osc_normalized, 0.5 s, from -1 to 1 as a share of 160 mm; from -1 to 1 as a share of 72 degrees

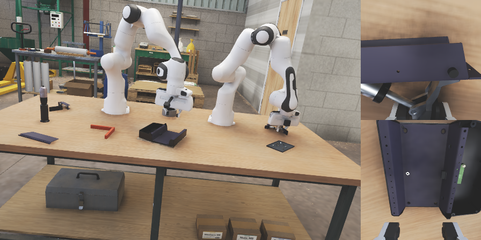R 437 29 138, -1 0 -100, -33 -94 0, 48. L 146 737 21, -3 0 -100, -18 98 0, 27. Camera 1781 46 527, -95 2 -30, -1 99 10

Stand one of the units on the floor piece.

[0.000, 0.001, 0.000, 0.000, 0.000, 0.000, -0.19, 0.002, -0.008, 0.173, 0.000, 0.000, 0.000, 1.00]
